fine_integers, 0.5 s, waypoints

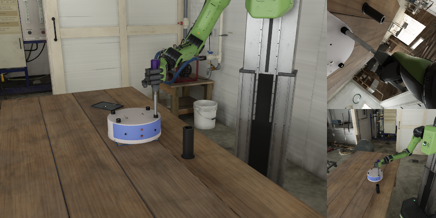R 540 -356 249, 79 -61 -12, 59 79 -17, 0, tips 35 65 102, 20 39 67, 5 38 67, -9 33 63. Base. Camera 1530 242 508, -85 -43 -31, -45 89 -1
53961,-35604,24862,4145,16773,-6182,0,3468,6516,10221,2007,3855,6740,521,3777,6697,-936,3319,6336,0,0,0

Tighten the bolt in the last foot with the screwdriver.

53874,-35688,24386,4232,16842,-6212,0,3323,6802,10036,2067,4421,5653,544,4576,5537,-1021,4218,5044,1,-1,-2
